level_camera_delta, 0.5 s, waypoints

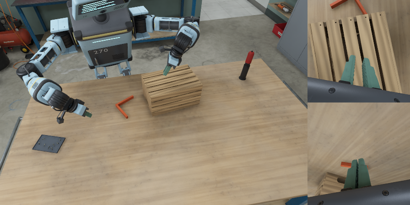R -383 801 679, 32 90 31, -86 15 48, 2. L 36 712 908, -42 91 -2, 10 7 99, 16. Base. Camera 931, -3 73 69, 100 4 0

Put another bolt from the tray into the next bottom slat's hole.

R631451543528550487498 L413488429500474520500
